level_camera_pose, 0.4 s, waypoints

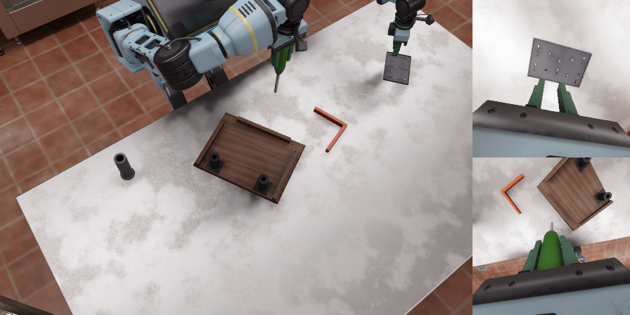R 135 864 796, 0 100 1, -82 0 -58, 34. L 609 1122 1085, 11 99 -3, -26 0 -97, 26. Base. Camera 1961, 1 88 48, 100 -1 0
R534716449500600501418500442034 L652781521511599497474500403026 B500500500

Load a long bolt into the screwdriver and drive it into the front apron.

R534716449500600501418500442000 L653791517500600500473500404026
